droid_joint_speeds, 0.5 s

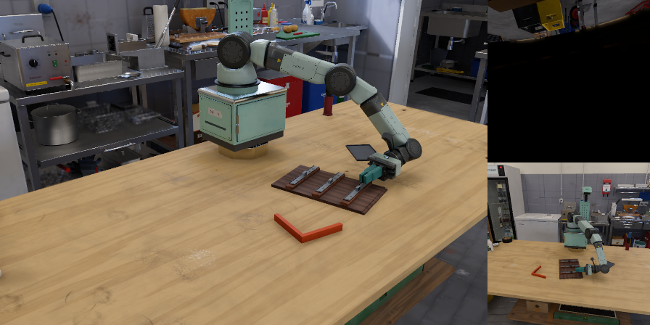R joints -33 97 -5 43 -54 102 -35, 504 60 45, -3 -99 -15, 100 -3 0, 5. Camera 1220 -1065 647, -69 60 -40, 66 75 0

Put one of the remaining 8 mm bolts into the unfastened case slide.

[0.00, 0.02, 0.00, -0.02, 0.00, 0.00, 0.00, 0.95]
